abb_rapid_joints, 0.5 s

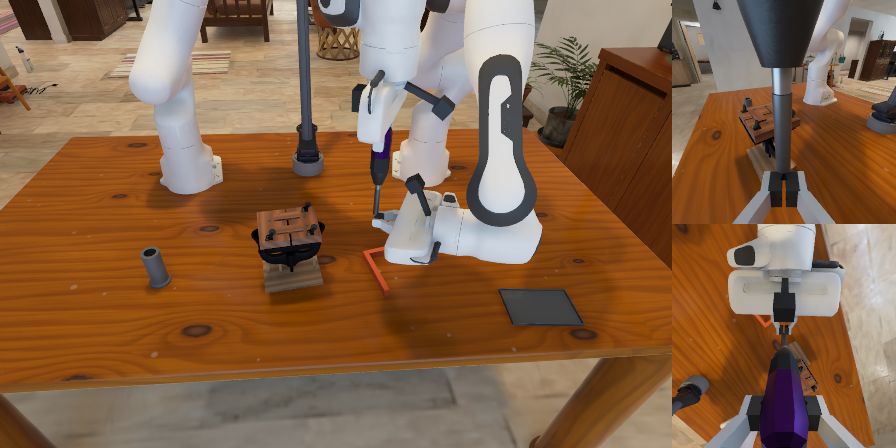R joints -92 -27 129 88 22 75 -32, 505 130 360, 0 1 -100, 92 -40 -1, 32. L joints 10 30 -8 119 70 100 27, 509 140 182, -42 -90 -9, -91 42 0, 3. Camera 1118 3 669, -78 6 -63, 7 100 1
T_ROB_R: MoveAbsJ [-91.9,-27.0,129.4,88.1,21.9,74.5,-31.5], vmax, fine, tool0;
T_ROB_R: g_MoveTo 32.1;
T_ROB_L: MoveAbsJ [9.9,30.2,-7.9,119.2,70.3,99.7,27.1], vmax, fine, tool0;
T_ROB_L: g_MoveTo 2.6;

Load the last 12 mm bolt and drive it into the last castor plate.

T_ROB_R: MoveAbsJ [-91.7,-27.0,129.4,89.0,22.1,73.6,-31.7], vmax, fine, tool0;
T_ROB_R: g_MoveTo 23.6;
T_ROB_L: MoveAbsJ [9.8,30.4,-7.8,118.9,70.5,100.1,27.5], vmax, fine, tool0;
T_ROB_L: g_MoveTo 17.2;
